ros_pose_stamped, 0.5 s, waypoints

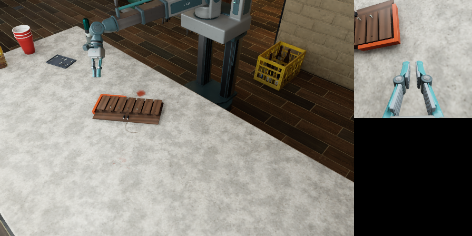R 849 -58 72, 48 45 -75, 52 -84 -17, 10. Base. Camera 1465 1122 936, -52 -51 -68, -70 72 0
pose: {position: {x: 0.8488, y: -0.0584, z: 0.0716}, orientation: {x: -0.907, y: -0.230, z: -0.308, w: 0.171}}
gripper: {position: 0.0103}
base: {forward: 0.0000, left: 0.0000, turn_left: 0.000}

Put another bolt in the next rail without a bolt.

pose: {position: {x: 0.8532, y: -0.2739, z: 0.0614}, orientation: {x: -0.977, y: -0.176, z: -0.093, w: 0.072}}
